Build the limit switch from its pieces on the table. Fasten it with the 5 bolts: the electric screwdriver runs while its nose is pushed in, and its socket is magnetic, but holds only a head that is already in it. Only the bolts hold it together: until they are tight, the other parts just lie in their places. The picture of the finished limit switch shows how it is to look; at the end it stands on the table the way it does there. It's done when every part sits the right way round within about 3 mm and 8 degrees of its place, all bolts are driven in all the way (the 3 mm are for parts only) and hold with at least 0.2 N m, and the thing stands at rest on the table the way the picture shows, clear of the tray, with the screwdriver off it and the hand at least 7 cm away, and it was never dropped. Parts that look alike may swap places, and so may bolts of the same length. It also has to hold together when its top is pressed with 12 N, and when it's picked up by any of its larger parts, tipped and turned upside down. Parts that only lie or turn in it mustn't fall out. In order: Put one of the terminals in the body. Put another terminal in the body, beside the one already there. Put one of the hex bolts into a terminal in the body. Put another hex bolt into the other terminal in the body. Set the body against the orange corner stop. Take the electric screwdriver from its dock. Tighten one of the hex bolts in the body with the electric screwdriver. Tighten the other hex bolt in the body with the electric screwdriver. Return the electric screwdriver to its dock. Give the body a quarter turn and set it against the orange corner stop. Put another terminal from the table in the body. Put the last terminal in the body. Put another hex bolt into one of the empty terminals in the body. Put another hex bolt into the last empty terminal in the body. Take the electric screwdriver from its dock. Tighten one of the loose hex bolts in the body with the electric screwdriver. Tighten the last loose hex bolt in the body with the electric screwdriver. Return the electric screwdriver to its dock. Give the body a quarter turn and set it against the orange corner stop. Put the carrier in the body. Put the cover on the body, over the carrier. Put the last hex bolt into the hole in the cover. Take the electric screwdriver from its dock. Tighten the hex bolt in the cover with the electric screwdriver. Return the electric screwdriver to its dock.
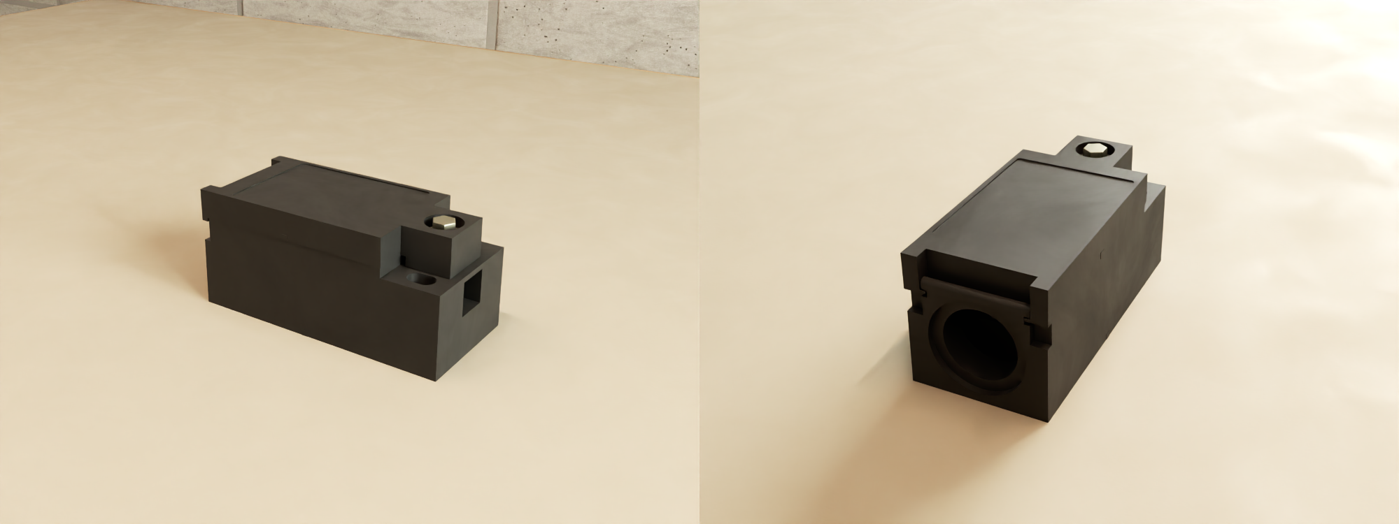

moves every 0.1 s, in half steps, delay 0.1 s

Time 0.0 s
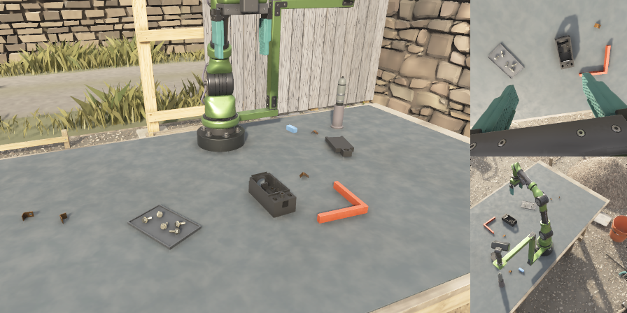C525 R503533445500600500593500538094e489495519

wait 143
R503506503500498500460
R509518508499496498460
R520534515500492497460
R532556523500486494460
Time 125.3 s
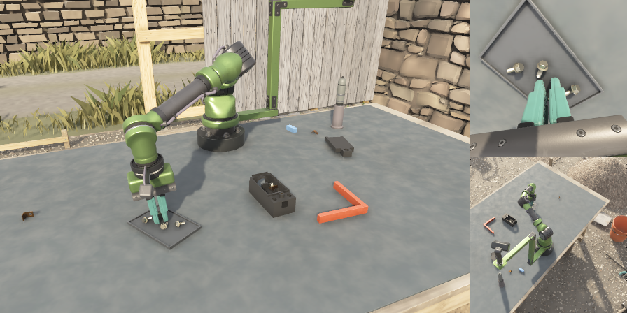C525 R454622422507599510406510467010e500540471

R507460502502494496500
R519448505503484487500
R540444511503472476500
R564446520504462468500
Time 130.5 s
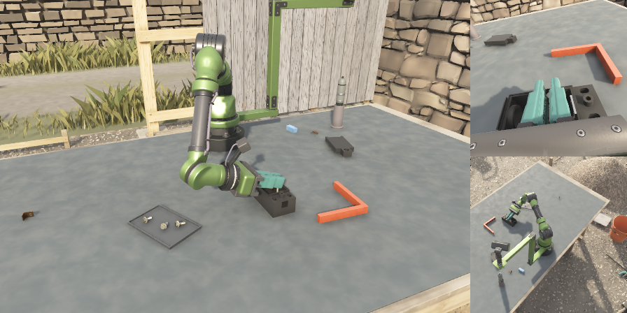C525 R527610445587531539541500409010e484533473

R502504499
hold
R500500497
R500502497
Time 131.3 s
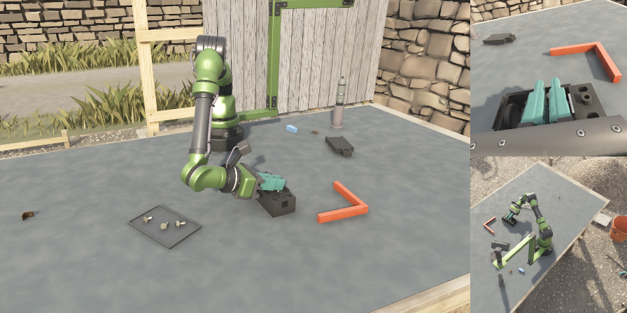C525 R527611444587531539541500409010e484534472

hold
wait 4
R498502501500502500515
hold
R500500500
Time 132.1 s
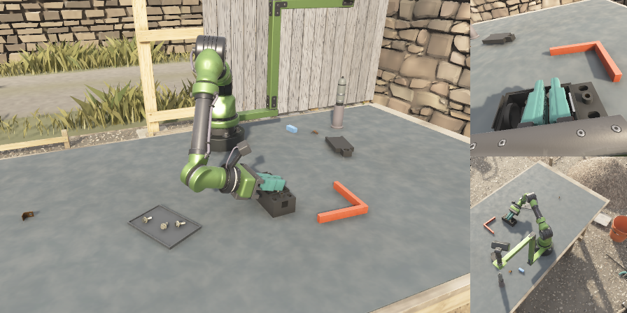C525 R527612445587531538540500408010e484534472

hold
R500500500500500500505
R500500500500500500488
hold
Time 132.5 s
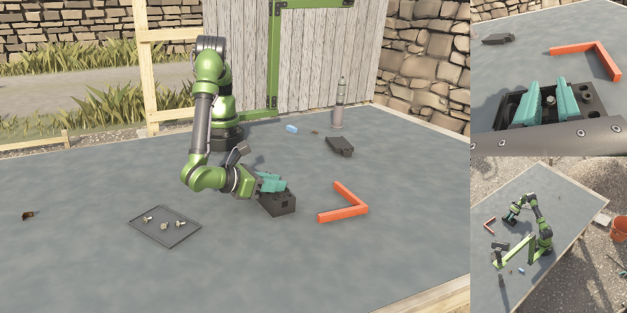C525 R527612445587531538540500408025e484534472

hold
hold
hold
hold
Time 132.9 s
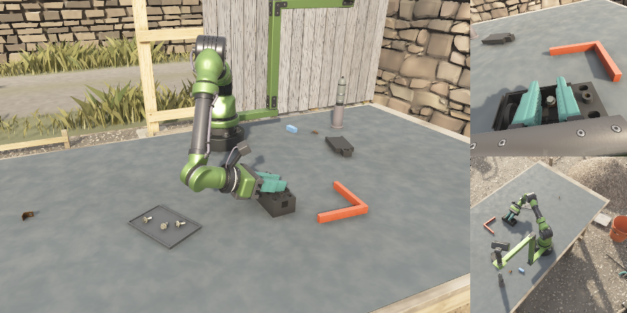C525 R527612445587531538540500408025e484534472

hold
hold
hold
hold
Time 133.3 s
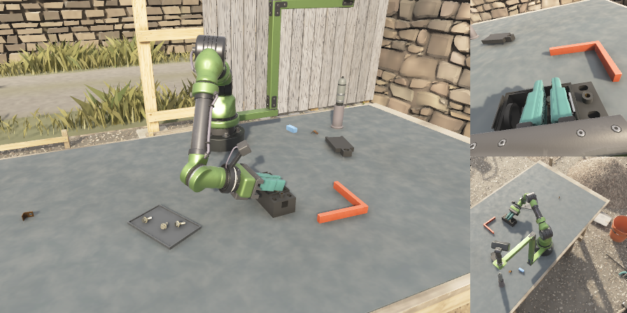C525 R527612445587531538540500408012e484534472

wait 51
R500498500
R497486500
R496474498498498501500
R495468497488496505500
R495466497475492508540
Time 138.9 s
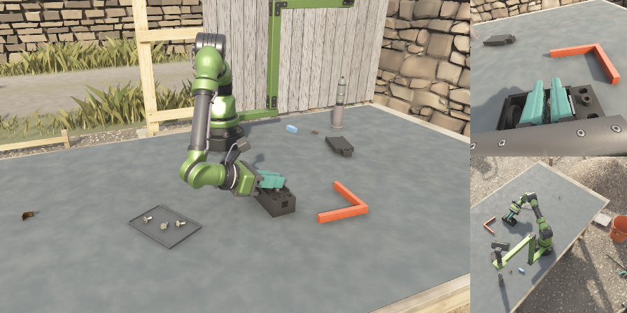C525 R527609444587531538540499408012e484532473

R493466498461486512540
R493468498450480516540
R495470497447476518540
R496470498447472521540
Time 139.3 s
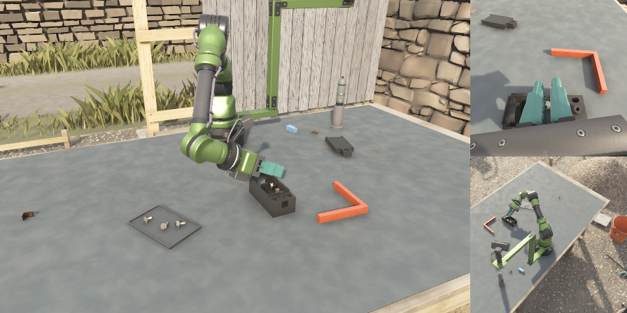C525 R525601444580548535550479416012e486521481

R494474500448470522540
R492478499450466521540
R489492499454464523528
R487504497457462523500
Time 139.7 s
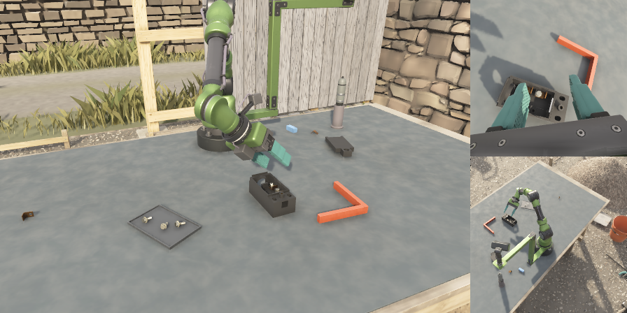C525 R524596443563572528571460442067e490510492

R490514498460460523500
R494520500462458527500
R496524498465456527500
R496526498466454528500
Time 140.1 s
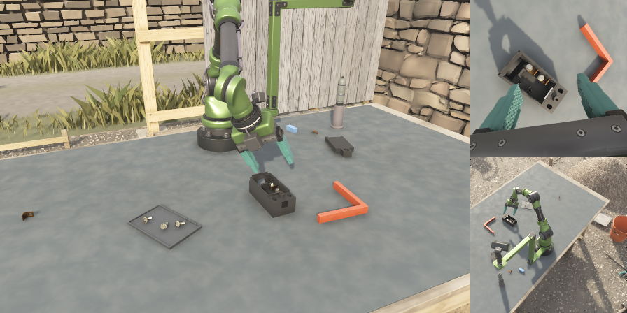C525 R522598443541589518590462479080e494506498

R497526500470454530500
R498528501475454532500
R498528501480458530500
R499528498485464526500
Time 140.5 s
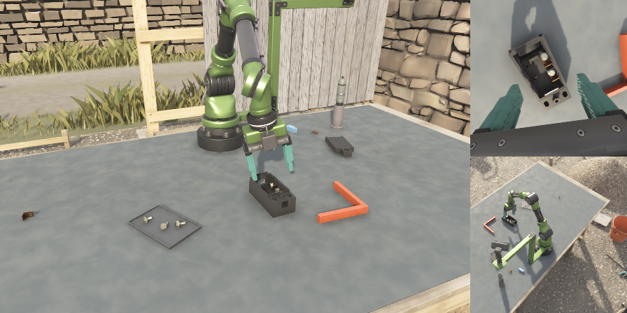C525 R521604443516599507597483519080e499504502

R499526498490474519500
R501520502493484511500
R501512502
R500504500
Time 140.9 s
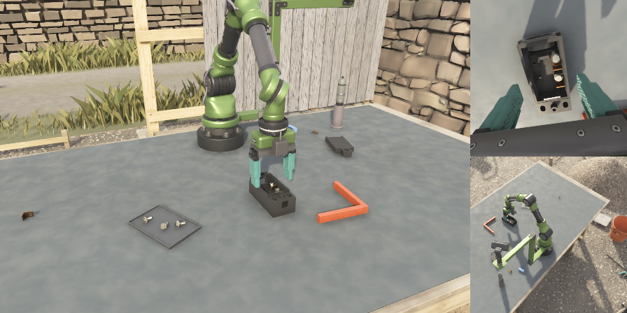C525 R521609443501600500592499540080e504505503

hold
hold
hold
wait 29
R500504500
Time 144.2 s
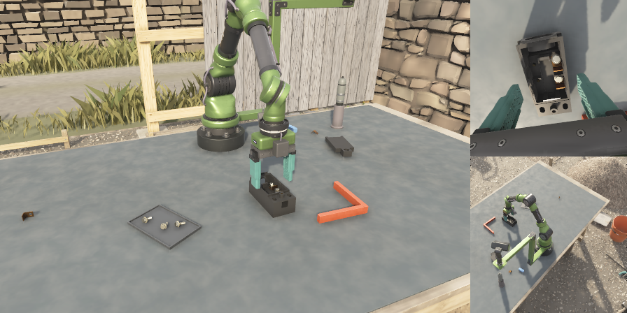C525 R521610443501600500592500540080e504505502

R498512501
R498520501
R498524501
R500524500
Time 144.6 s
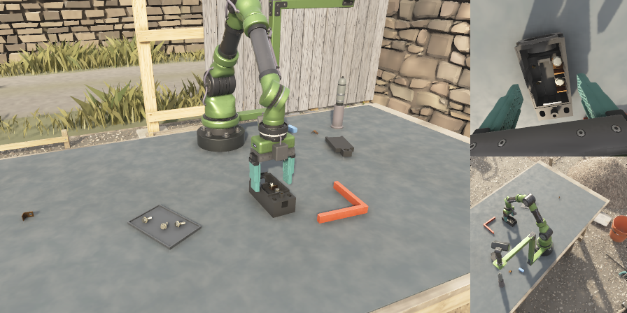C525 R521613443501600500592500540080e504506501

R500522500
R500516500
R500508500
hold
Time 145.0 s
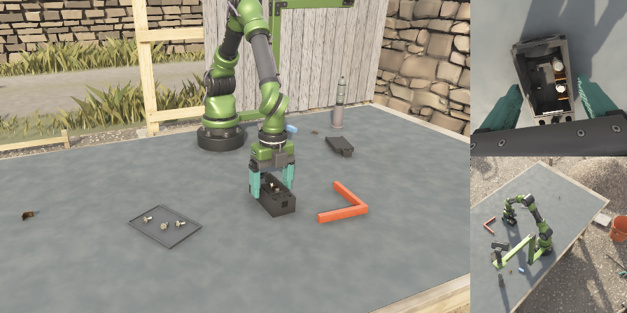C525 R521617443501600500592500540080e505508499

R502500499501500502460
R500500500501500502460
R500500500500500500460
hold
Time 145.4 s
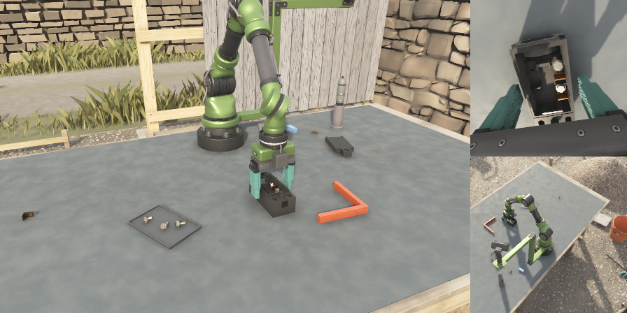C525 R521617443500600500592500540080e506508499

hold
R500500500500500500460
R500500500500500500490
R500500500500500500490
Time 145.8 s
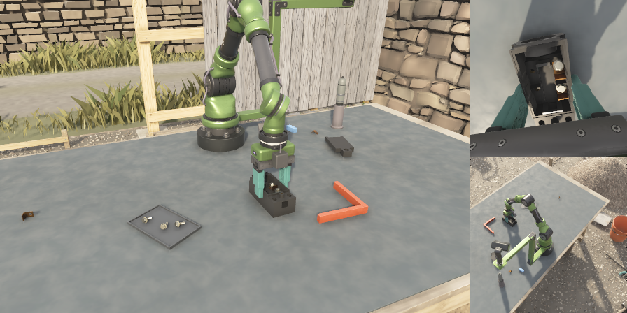C525 R521617443500600500592500540060e505508499

R500500500500500500490
hold
hold
hold
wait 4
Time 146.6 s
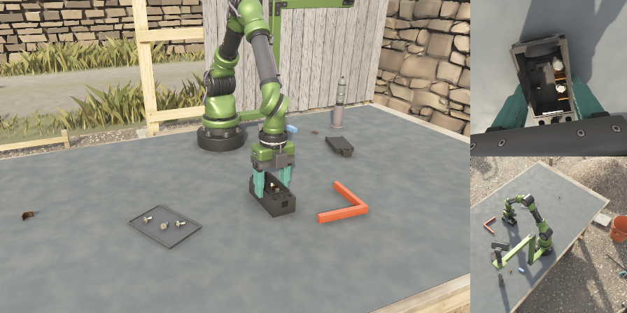C525 R521617443500600500592500540060e505508499

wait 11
R500498500
R502488499500504500500
R504474499500510500500
R515464496500524500500
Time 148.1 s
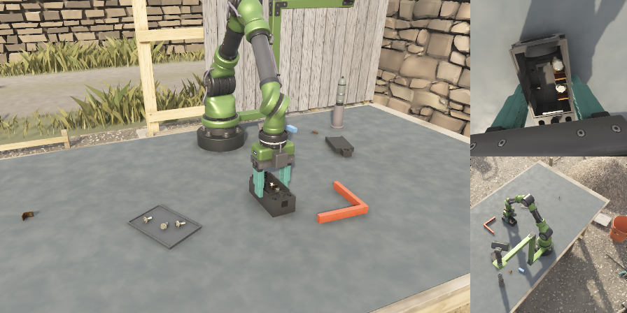C525 R521616443500600500592500539060e505508499

R525464495500538500500
R532472491500546500500
R534480490500548500500
R534486490500548500500
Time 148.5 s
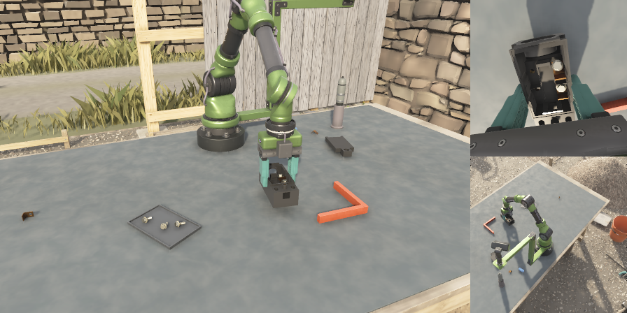C525 R526609442500600500599500515060e508507502

R532488491500546500500
R532492491500546500500
R535492492499548498500
R534494490499548498500
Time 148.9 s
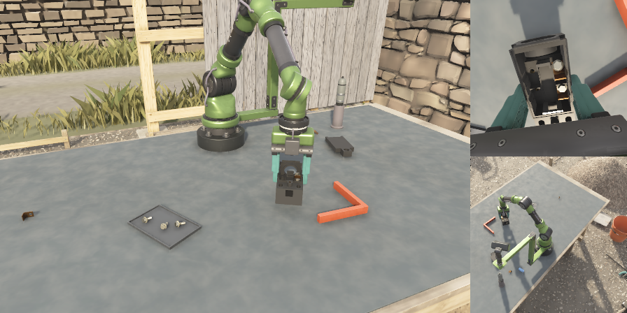C525 R533607440500600500598500479060e513508503

R532496491500548500500
R532496491500548500500
R531496490500548500500
R531496490500546500500
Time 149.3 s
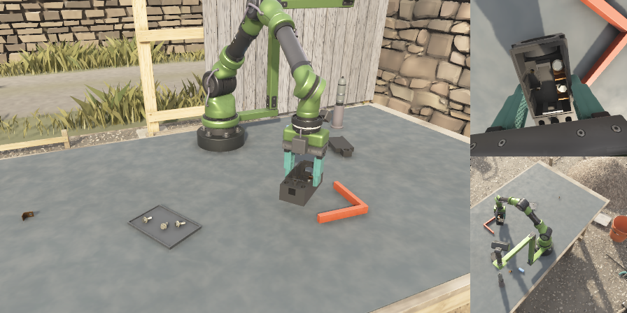C525 R540606438500600500584500445060e518511503

R535498492500546500500
R538500489500548500500
R538504489500548500500
R535512489499544498500
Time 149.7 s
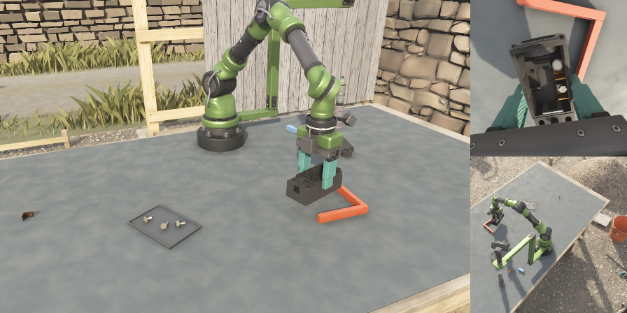C525 R547606436500600500559500419060e524515502

R531520490499538498500
R522528492500528500500
R515532496500516500500
R507530496
